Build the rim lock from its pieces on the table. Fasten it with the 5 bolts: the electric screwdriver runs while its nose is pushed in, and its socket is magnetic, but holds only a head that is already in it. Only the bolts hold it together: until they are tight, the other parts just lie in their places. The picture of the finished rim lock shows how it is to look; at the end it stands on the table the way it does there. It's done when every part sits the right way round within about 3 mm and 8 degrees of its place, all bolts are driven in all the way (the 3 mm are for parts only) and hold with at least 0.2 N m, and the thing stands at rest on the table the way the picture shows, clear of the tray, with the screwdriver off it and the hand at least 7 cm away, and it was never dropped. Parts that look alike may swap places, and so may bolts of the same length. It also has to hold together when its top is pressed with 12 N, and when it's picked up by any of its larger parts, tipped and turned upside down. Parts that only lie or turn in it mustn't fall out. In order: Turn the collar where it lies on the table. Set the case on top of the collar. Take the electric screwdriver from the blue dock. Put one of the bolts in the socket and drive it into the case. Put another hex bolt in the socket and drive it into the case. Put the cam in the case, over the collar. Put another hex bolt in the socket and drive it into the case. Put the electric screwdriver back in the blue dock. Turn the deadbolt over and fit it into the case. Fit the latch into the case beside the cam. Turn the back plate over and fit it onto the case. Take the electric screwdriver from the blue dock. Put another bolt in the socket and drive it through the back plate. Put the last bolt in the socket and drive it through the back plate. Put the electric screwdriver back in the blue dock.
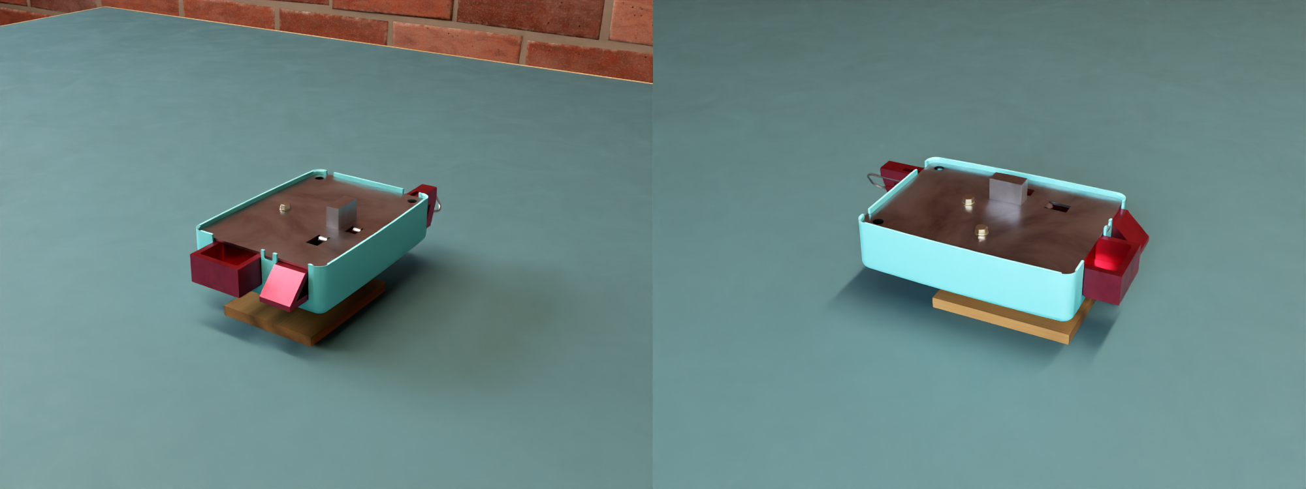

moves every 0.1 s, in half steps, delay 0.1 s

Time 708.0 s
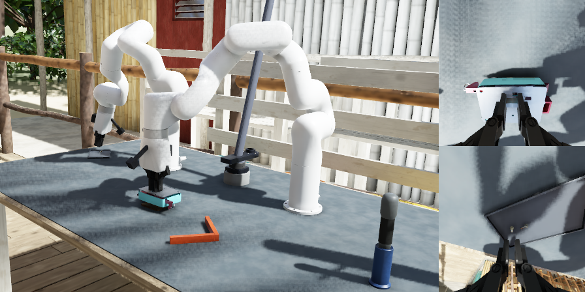C513 R362621758476597506479501402009e417501681 L454613581500600500423500563017e541498606

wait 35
L501500501
L501502501500498500500
L501506501
L500508500
L500508500
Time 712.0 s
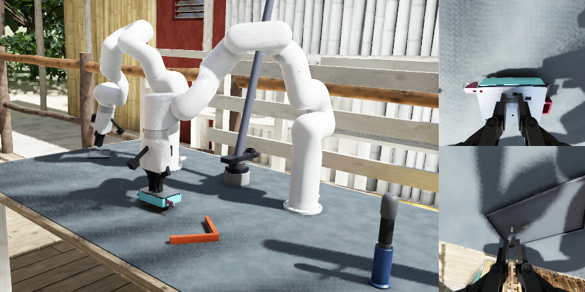C513 R362621757476597506479501402009e417501681 L455614581500600500422501563017e541499606

L497504500
hold
L500502500
L503500500
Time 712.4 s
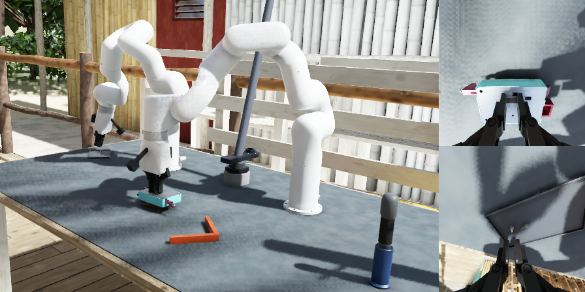C513 R362621757476597506479501402009e417501681 L454615581500600500422500563017e540499606

L501500501
L500500503
hold
hold
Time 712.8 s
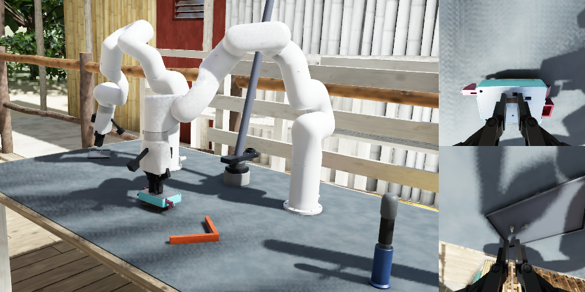C513 R362621757476597506479501402009e417501681 L455615581500600500422500563017e540499606

L499500501
hold
hold
hold
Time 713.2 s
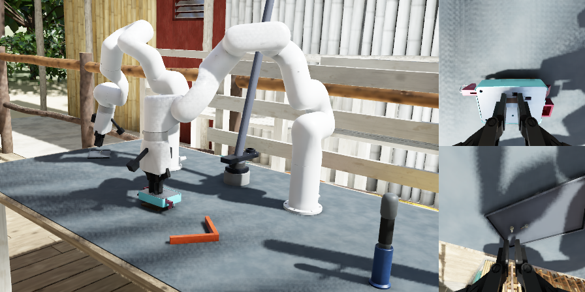C513 R362621757476597506479501402009e417501681 L454615581500600500422500563017e540499606

hold
hold
hold
hold
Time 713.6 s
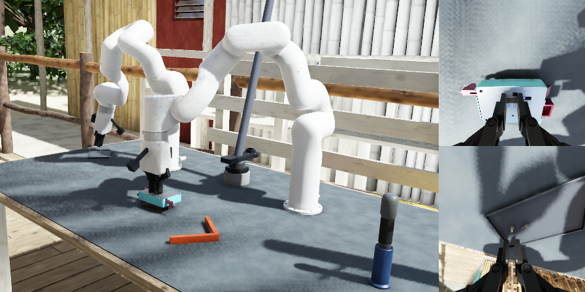C513 R362621757476597506479501402009e417501681 L454615581500600500422500563017e540499606

hold
hold
hold
hold
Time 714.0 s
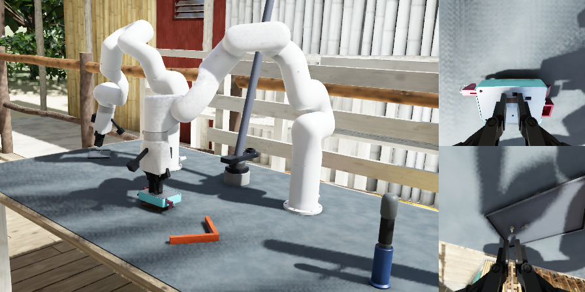C513 R362621757476597506479501402009e417501681 L454615581500600500422500563017e540499606

hold
hold
hold
hold
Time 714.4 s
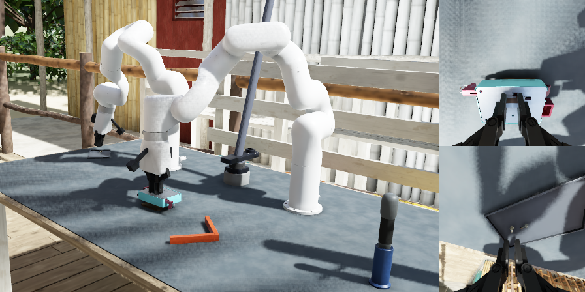C513 R362621757476597506479501402009e417501681 L454615581500600500422500563017e540499606

hold
hold
hold
hold
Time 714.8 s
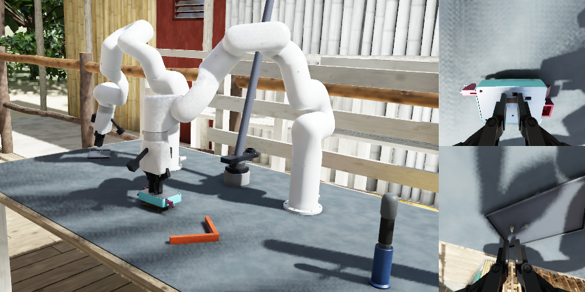C513 R362621757476597506479501402009e417501681 L454615581500600500422500563017e540499606

hold
hold
hold
hold
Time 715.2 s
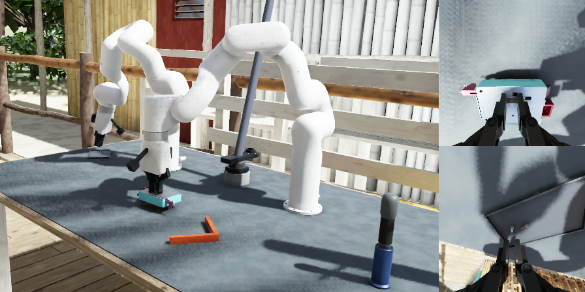C513 R362621757476597506479501402009e417501681 L454615581500600500422500563017e540499606

hold
hold
hold
hold
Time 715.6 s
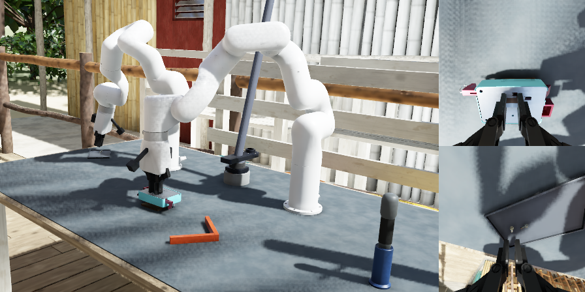C513 R362621757476597506479501402009e417501681 L454615581500600500422500563017e540499606

hold
hold
hold
hold
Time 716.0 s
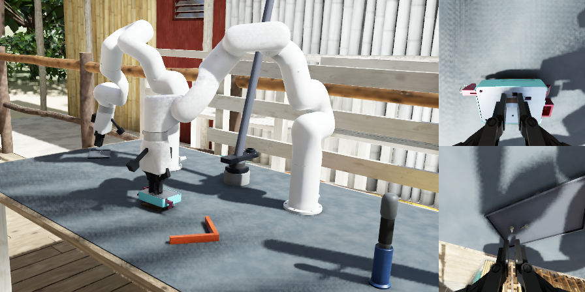C513 R362621757476597506479501402009e417501681 L454615581500600500422500563017e540499606

hold
hold
hold
hold
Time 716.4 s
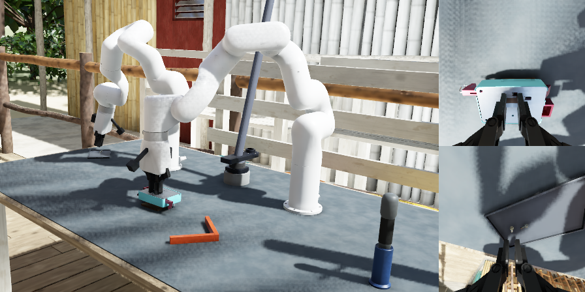C513 R362621757476597506479501402009e417501681 L454615581500600500422500563017e540499606

hold
hold
hold
hold
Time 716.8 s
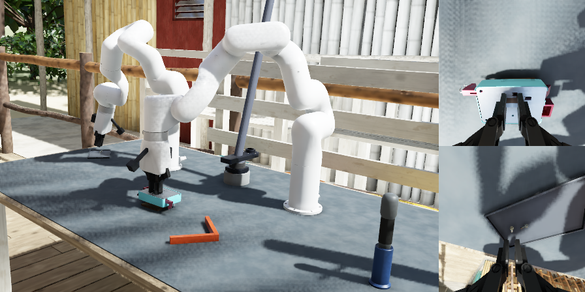C513 R362621757476597506479501402009e417501681 L454615581500600500422500563017e540499606

hold
hold
hold
hold
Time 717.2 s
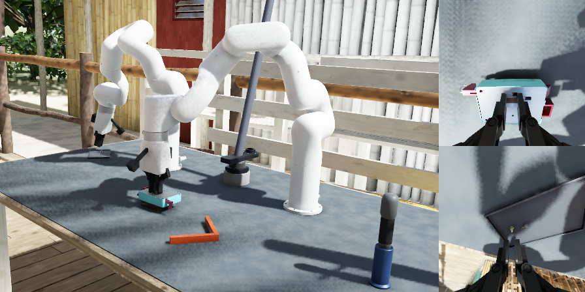C513 R362621757476597506479501402009e417501681 L454615581500600500422500563017e540499606

hold
hold
hold
hold
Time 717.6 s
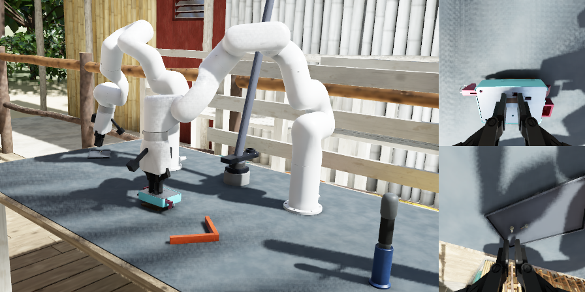C513 R362621757476597506479501402009e417501681 L454615581500600500422500563017e540499606

hold
hold
hold
hold
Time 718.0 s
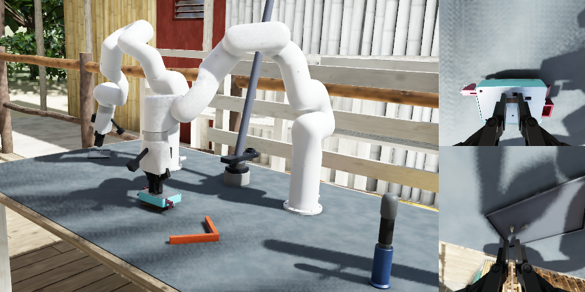C513 R362621757476597506479501402009e417501681 L454615581500600500422500563017e540499606

hold
hold
hold
hold
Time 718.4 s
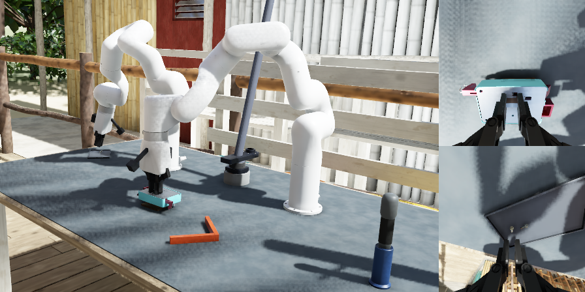C513 R362621757476597506479501402009e417501681 L454615581500600500422500563017e540499606

hold
hold
L500502500
L501506501
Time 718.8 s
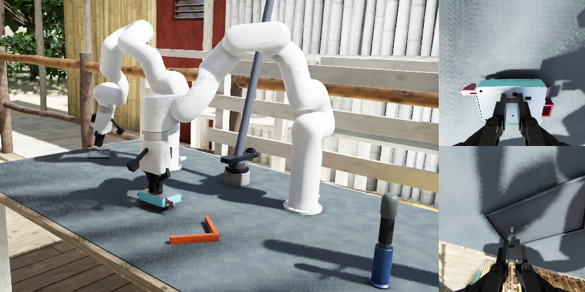C513 R362621757476597506479501402009e417501681 L454615581500600500422500563017e540499606

L501508501
L501510501
hold
hold
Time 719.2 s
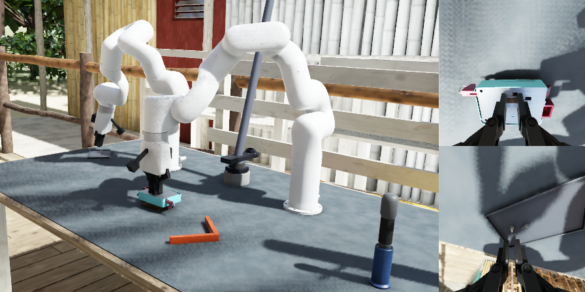C513 R362621757476597506479501402009e417501681 L454615581500600500422500563017e540499606

hold
hold
hold
hold
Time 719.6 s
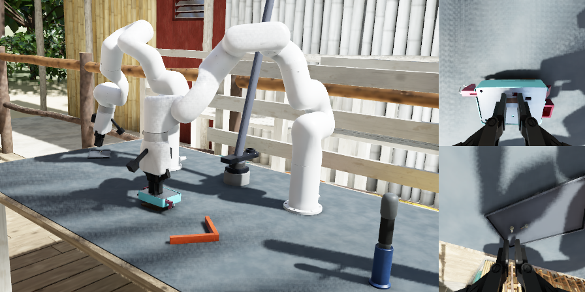C513 R362621757476597506479501402009e417501681 L454616581500600500422500563017e540499606

hold
hold
hold
hold
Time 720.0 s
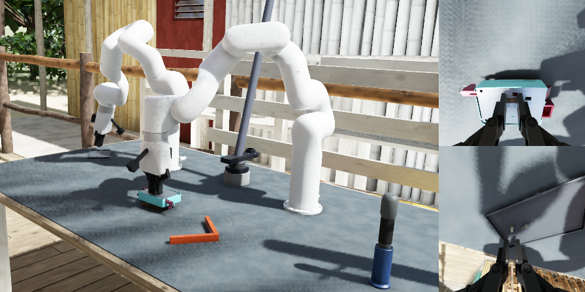C513 R362621757476597506479501402009e417501681 L454616581500600500422500563017e540499606

hold
hold
hold
hold
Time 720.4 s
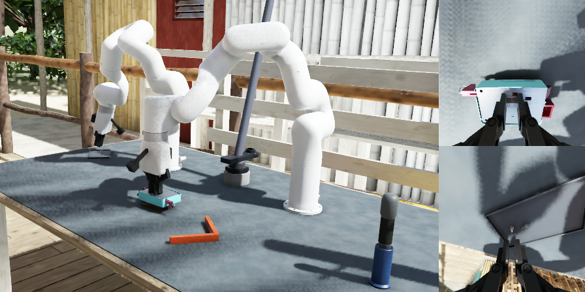C513 R362621757476597506479501402009e417501681 L454616581500600500422500563017e540499606

hold
hold
hold
hold
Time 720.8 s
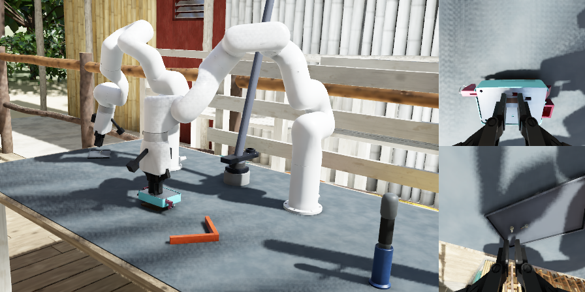C513 R362621757476597506479501402009e417501681 L454616581500600500422500563017e540499606

hold
hold
hold
hold
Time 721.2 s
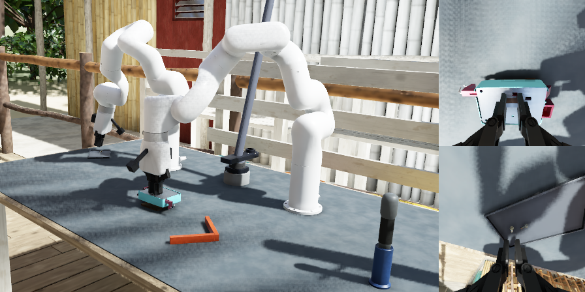C513 R362621757476597506479501402009e417501681 L454616581500600500422500563017e540499606

hold
hold
hold
hold
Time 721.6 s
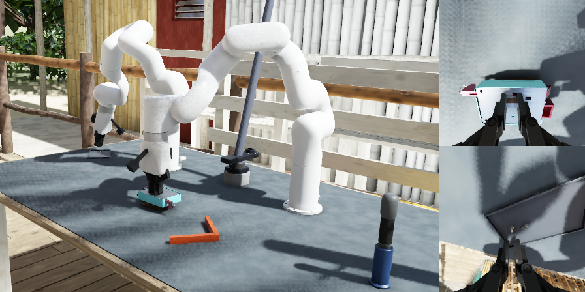C513 R362621757476597506479501402009e417501681 L454616581500600500422500563017e540499606

hold
hold
hold
hold
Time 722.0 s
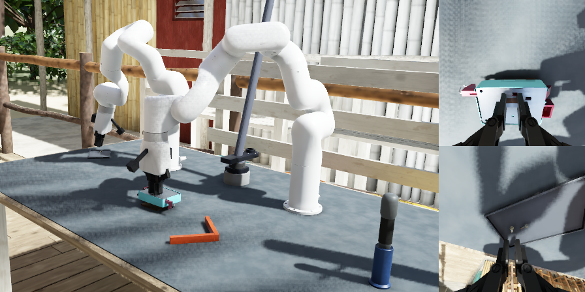C513 R362621757476597506479501402009e417501681 L454616581500600500422500563017e540499606

hold
hold
hold
hold
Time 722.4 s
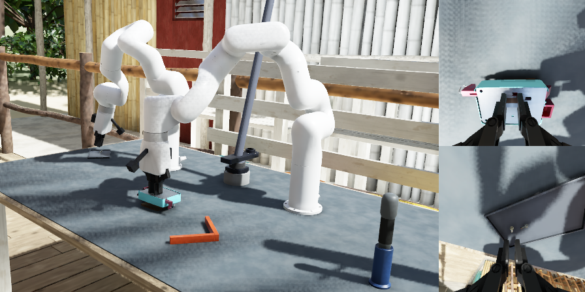C513 R362621757476597506479501402009e417501681 L454616581500600500422500563017e540499606

hold
hold
hold
hold
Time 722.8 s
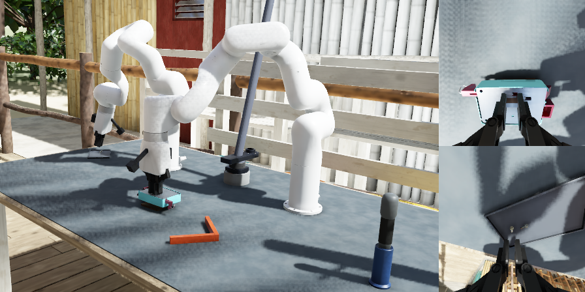C513 R362621757476597506479501402009e417501681 L454616581500600500422500563017e540499606

hold
hold
hold
hold
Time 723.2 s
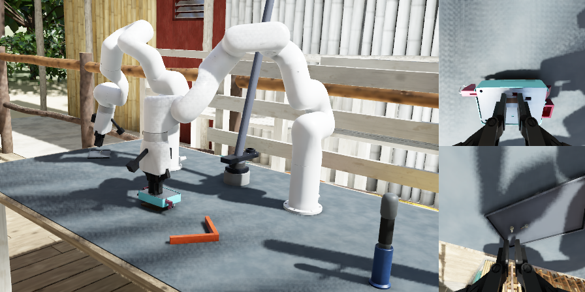C513 R362621757476597506479501402009e417501681 L454616581500600500422500563017e540499606

hold
hold
hold
hold
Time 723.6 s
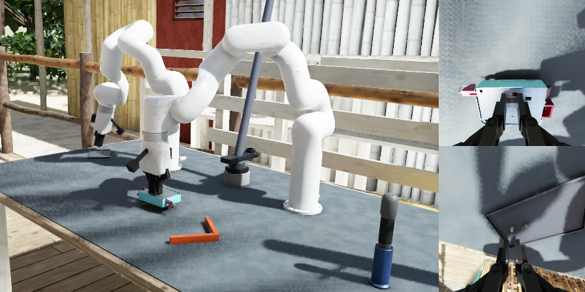C513 R362621757476597506479501402009e417501681 L454616581500600500422500563017e540499606

hold
hold
hold
hold
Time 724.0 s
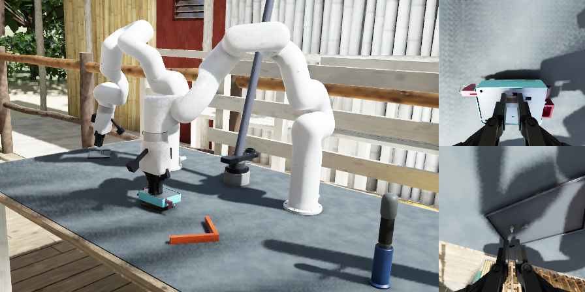C513 R362621757476597506479501402009e417501681 L454616581500600500422500563017e540499606

hold
hold
hold
hold
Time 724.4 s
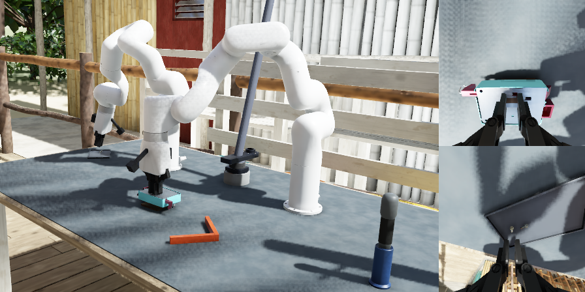C513 R362621757476597506479501402009e417501681 L454616581500600500422500563017e540499606

L501508501
L500508503
hold
L501510504500500500515
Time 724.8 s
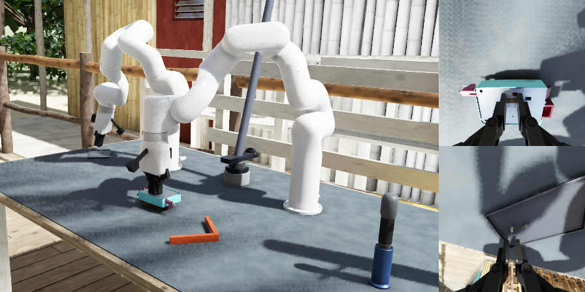C513 R362621757476597506479501402009e417501681 L454616581500600500422500563017e540499606

L501510504500500500507
hold
hold
hold
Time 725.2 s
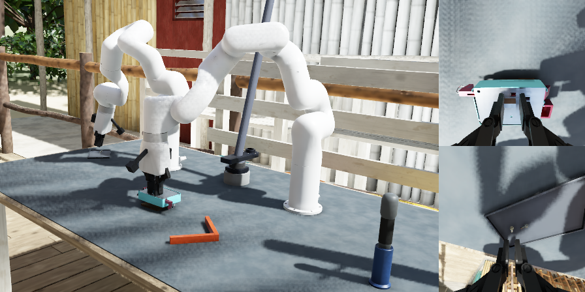C513 R362621758476597506479501402009e417501681 L454616582500600500422500563025e540499607

hold
hold
hold
hold
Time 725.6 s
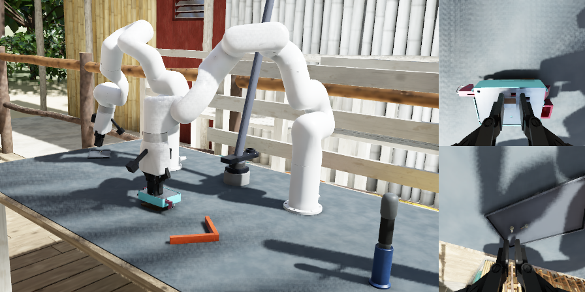C513 R362621757476597506479501402009e417501681 L454616582500600500422500563024e540499607

hold
hold
hold
hold
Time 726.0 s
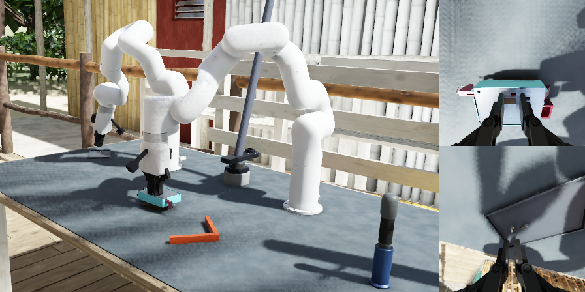C513 R362621757476597506479501402009e417501681 L454616582500600500422500563024e540499607

hold
hold
hold
hold
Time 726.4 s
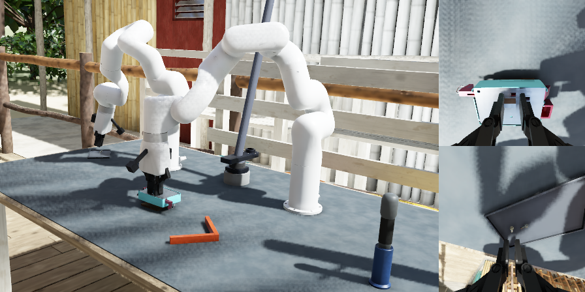C513 R362621757476597506479501402009e417501681 L454616582500600500422500563024e540499607

hold
hold
hold
hold
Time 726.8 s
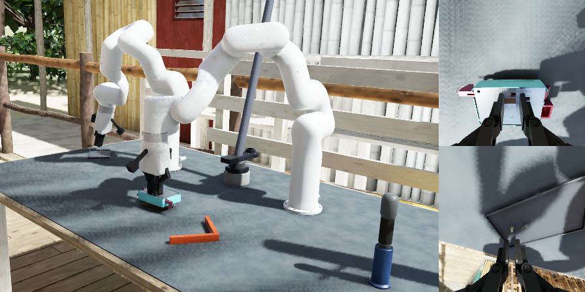C513 R362621757476597506479501402009e417501681 L454616582500600500422500563024e540499607

hold
hold
hold
hold
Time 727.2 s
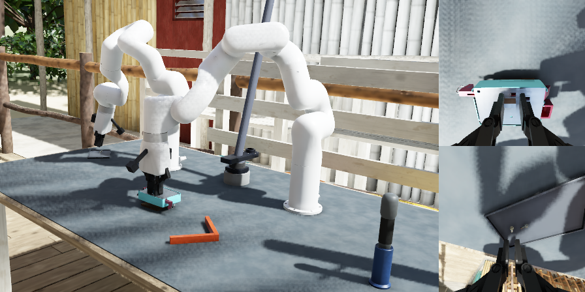C513 R362621757476597506479501402009e417501681 L454616582500600500422500563024e540499607

hold
hold
hold
hold
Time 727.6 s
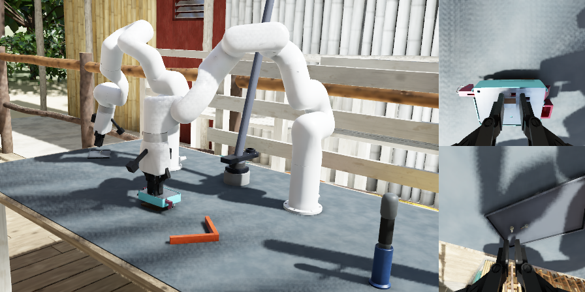C513 R362621757476597506479501402009e417501681 L454616582500600500422500563024e540499607

hold
hold
hold
hold
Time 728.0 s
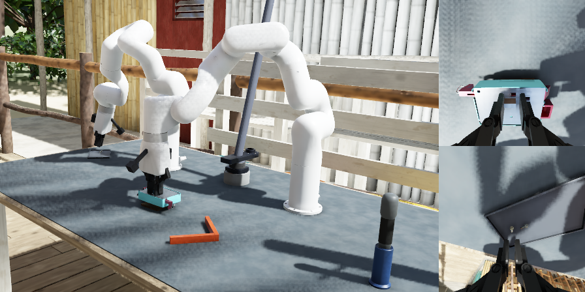C513 R362621758476597506479501402009e417501681 L454616582500600500422500563024e540499607

hold
hold
hold
hold
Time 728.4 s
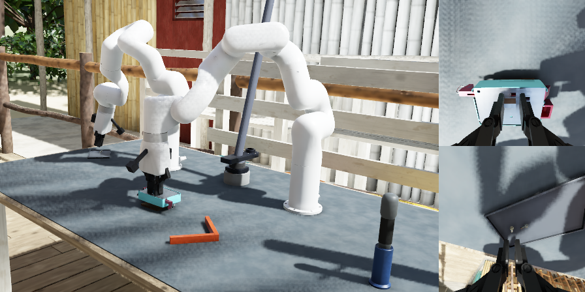C513 R362621757476597506479501402009e417501681 L454616582500600500422500563024e540499607

hold
hold
hold
hold
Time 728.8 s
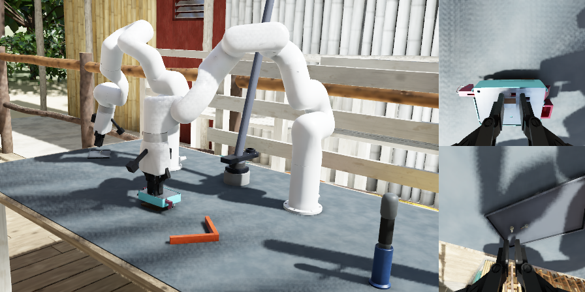C513 R362621757476597506479501402009e417501681 L454616582500600500422500563024e540499607

hold
hold
hold
hold
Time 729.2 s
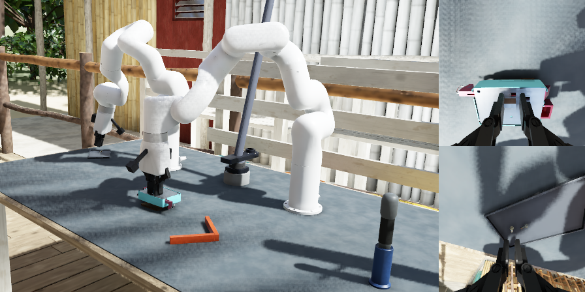C513 R362621757476597506479501402009e417501681 L454616582500600500422500563024e540499607

hold
hold
hold
hold
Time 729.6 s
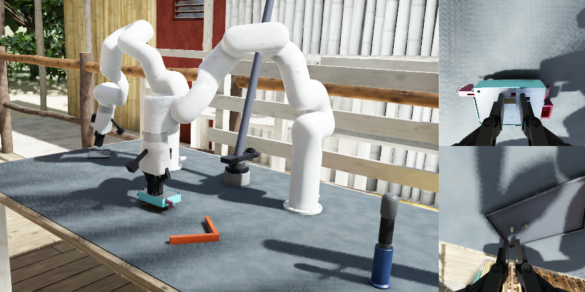C513 R362621758476597506479501402009e417501681 L454616582500600500422500563024e540499607

hold
hold
hold
hold
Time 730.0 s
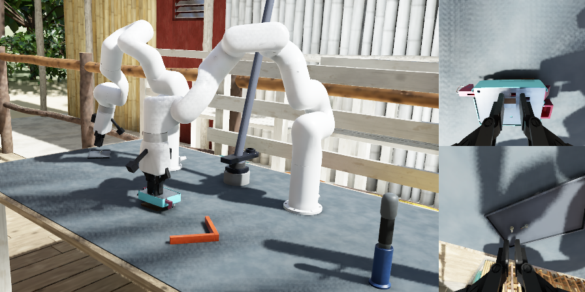C513 R362621758476597506479501402009e417501681 L454616582500600500422500563024e540499607

hold
hold
hold
hold
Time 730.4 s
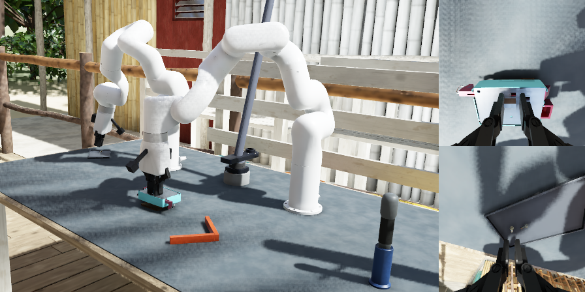C513 R362621757476597506479501402009e417501681 L454616582500600500422500563024e540499607

hold
hold
hold
hold
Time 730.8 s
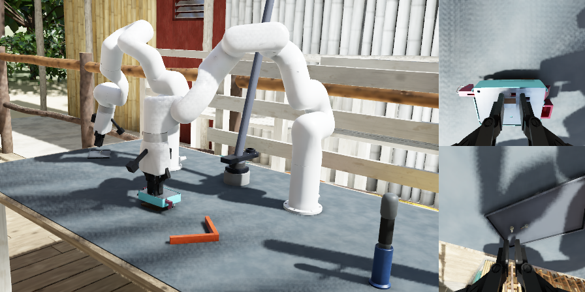C513 R362621757476597506479501402009e417501681 L454616582500600500422500563024e540499607

hold
hold
hold
hold
